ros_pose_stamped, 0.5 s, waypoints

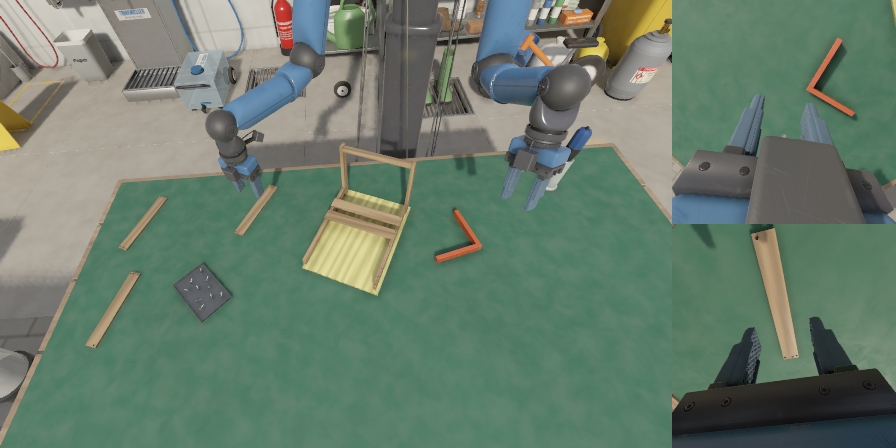R 475 -376 99, 0 2 -100, 19 98 2, 56. L 494 302 239, 34 0 -94, -64 -74 -23, 44. Base. Camera 1017 67 802, -55 -19 -81, -24 97 -6
right_pose: {position: {x: 0.4751, y: -0.3765, z: 0.0991}, orientation: {x: -0.096, y: -0.995, z: -0.008, w: 0.001}}
right_gripper: {position: 0.0560}
left_pose: {position: {x: 0.4944, y: 0.3018, z: 0.2393}, orientation: {x: -0.918, y: 0.357, z: -0.160, w: 0.062}}
left_gripper: {position: 0.0442}
base: {forward: 0.0000, left: 0.0000, turn_left: 0.000}

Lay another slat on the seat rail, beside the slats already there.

right_pose: {position: {x: 0.4746, y: -0.3819, z: 0.0833}, orientation: {x: -0.089, y: -0.996, z: -0.004, w: 0.000}}
left_pose: {position: {x: 0.4944, y: 0.3024, z: 0.2391}, orientation: {x: -0.918, y: 0.357, z: -0.159, w: 0.062}}
base: {forward: 0.0001, left: -0.0001, turn_left: 0.000}
